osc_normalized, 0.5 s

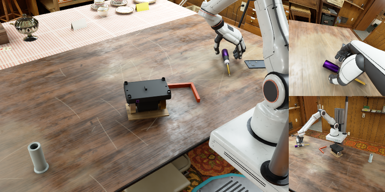R 592 -368 45, 15 -14 -98, -66 -76 0, 72, tips 21 21 176, 30 114 178, 6 114 178, -17 116 172, -39 128 155. Camera -271 785 766, 66 -46 -60, -58 -82 0

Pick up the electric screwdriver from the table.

[-0.002, 0.003, -0.108, 0.000, 0.000, 0.000, 0.56, 0.008, 0.104, -0.021, 0.000, -0.062, -0.011, 0.000, -0.034, -0.007, 0.000, -0.013, 0.000, 0.000, -0.066, -0.001]
